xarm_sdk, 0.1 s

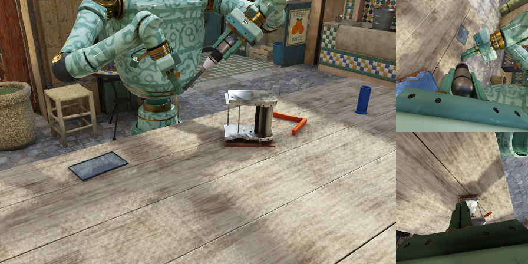R 466 -167 194, 16 38 -91, -92 39 0, 2. L 518 -46 308, -28 -65 -71, -82 -22 53, 35. Base. Camera 1397 -736 553, -75 51 -42, 57 82 0
right.set_servo_cartesian([465.7, -167.1, 193.6, 179.9, 24.3, -113.0])
right.set_gripper_position(13)
left.set_servo_cartesian([517.5, -45.7, 307.9, 143.3, -28.2, -55.5])
left.set_gripper_position(270)
base.move(0.0, 0.0, 0.0)

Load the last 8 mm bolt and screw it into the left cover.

right.set_servo_cartesian([467.5, -166.8, 193.9, 179.9, 24.4, -113.0])
right.set_gripper_position(0)
left.set_servo_cartesian([517.6, -45.5, 308.2, 143.4, -28.3, -55.4])
left.set_gripper_position(3)
